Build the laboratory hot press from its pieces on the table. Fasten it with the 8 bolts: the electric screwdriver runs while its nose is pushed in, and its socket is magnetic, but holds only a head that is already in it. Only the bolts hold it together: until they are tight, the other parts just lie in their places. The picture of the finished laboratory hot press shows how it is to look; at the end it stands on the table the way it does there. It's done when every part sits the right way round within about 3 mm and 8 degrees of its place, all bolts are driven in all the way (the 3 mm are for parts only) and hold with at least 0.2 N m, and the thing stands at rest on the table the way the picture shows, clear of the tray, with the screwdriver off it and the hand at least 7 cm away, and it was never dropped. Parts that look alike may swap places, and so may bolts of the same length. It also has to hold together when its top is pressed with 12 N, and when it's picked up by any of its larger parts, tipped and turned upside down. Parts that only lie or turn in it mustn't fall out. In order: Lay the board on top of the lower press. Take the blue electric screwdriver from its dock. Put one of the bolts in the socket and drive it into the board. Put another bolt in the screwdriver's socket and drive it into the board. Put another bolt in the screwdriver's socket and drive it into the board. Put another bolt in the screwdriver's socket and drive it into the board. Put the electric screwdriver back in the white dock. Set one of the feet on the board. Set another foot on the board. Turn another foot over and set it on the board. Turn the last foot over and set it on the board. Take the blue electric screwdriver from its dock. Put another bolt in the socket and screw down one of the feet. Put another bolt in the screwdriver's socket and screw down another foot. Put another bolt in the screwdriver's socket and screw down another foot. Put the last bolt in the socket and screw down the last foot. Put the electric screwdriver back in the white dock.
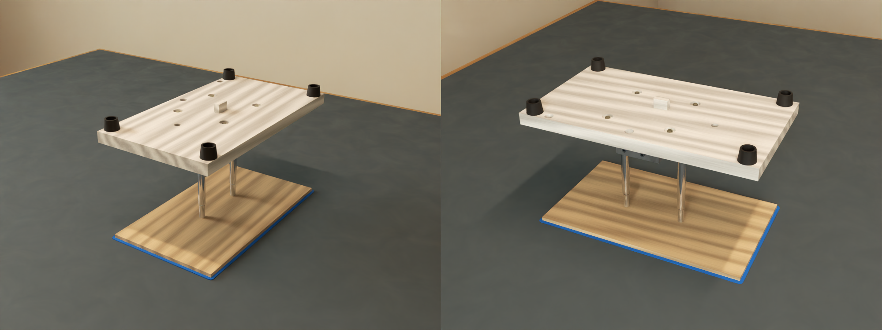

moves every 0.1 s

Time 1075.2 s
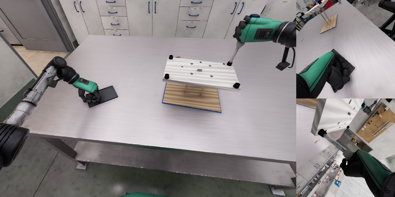C549 R590552388505509600401516503000t535564603i520539566m505537566r491534562l478533558e596572265 L427624353494598482401493492000t518461604i519444605m507456571r490460563l479460557e407574282 E507539

L501502501t500503502i499498503
Lt500502501i500499502
L500502500t500498499i500502500m500500498r500500499l500500499
Lt500495498i500504499m500500497r500500497l500500497
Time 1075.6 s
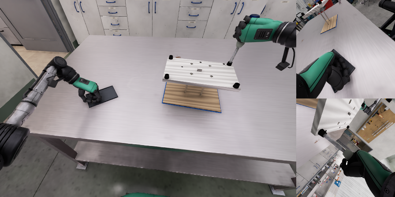C549 R590552388505509600401515503000t535564603i520539566m505537566r491534562l478533558e596572265 L427624353494598482401493492000t518463605i519444606m507457573r490460565l479461559e407574282 E507539

Lm500500497l501500497
Rl500508491 Lm500500497r500500497l501499497
Lt500498500i500502500m500500497r500500497
Li500503499m500500497l500500498
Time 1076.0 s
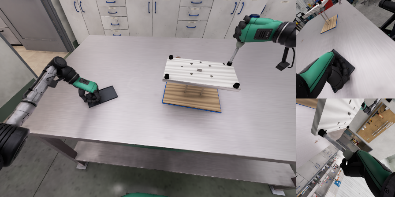C549 R590552388505509600401515503000t535564603i520539566m505537566r491534562l478533559e596572265 L427624353495598482401493492000t518460605i519446606m507456569r490460561l479460555e407574282 E507539

Lt500497499m500500497r500499497l500500498
Lm500500497l500500498
Rl500507490 Li501504499m500500497r500499497l500499498
Lm500500497l500499498
